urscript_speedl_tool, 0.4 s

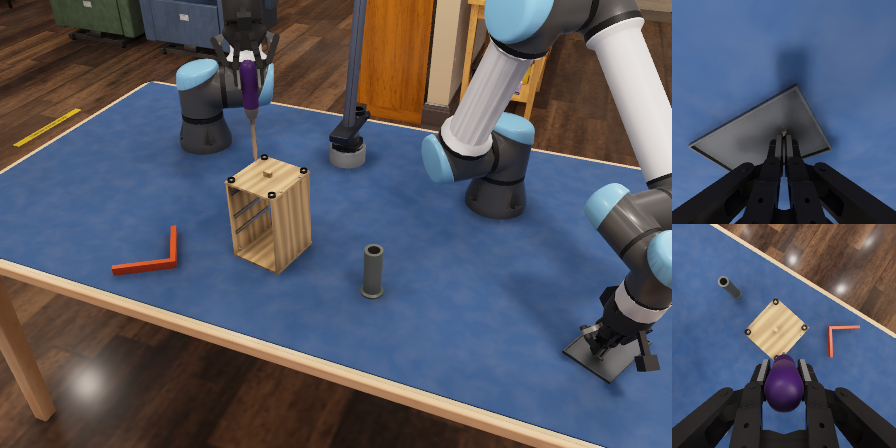R -170 458 1109, 6 94 -34, -98 0 -17, 31. L 483 815 737, -4 97 26, -99 0 -15, 2. Camera 845, 0 59 81, 100 0 0

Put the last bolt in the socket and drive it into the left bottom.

speedl(in_tool([0.000, 0.000, 0.000, 0.00, 0.00, 0.00]), a=5) # right
rq_move(190) # right
speedl(in_tool([-0.001, 0.002, -0.007, 0.00, 0.00, 0.00]), a=5) # left
rq_move(255) # left
